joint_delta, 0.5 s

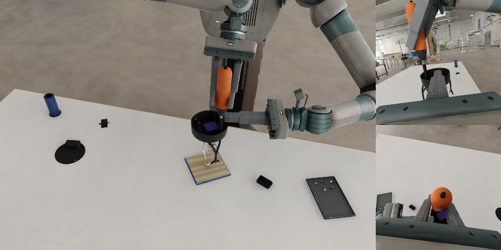R joints 110 12 -98 115 -108 87 -76, 599 37 1075, 57 0 -82, 0 -100 0, 36. L joints 29 46 -42 114 -56 35 -67, 542 52 978, 18 -98 -3, -98 -18 0, 0. Torso joints 687. Base. Camera 1274 125 1626, -71 -19 -68, -26 97 -1

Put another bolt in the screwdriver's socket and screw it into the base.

R496498497501495499504490 L500501499500498500501500
